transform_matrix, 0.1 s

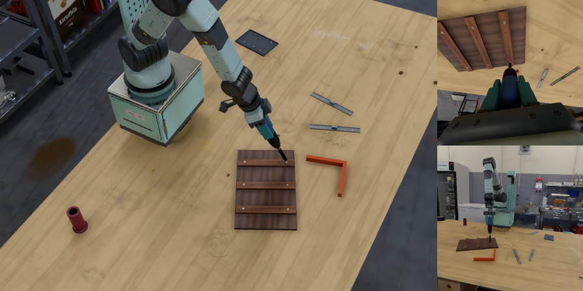R 406 3 182, 35 17 -92, -50 87 -3, 36. Camera 917 -1001 1465, -37 53 -77, 86 51 -6
matrix: -0.792 -0.501 0.349 0.406 -0.470 0.865 0.175 0.003 -0.390 -0.026 -0.921 0.182; gripper: 0.036

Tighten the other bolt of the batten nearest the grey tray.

matrix: -0.821 -0.502 0.272 0.400 -0.485 0.864 0.135 0.000 -0.303 -0.021 -0.953 0.199; gripper: 0.026
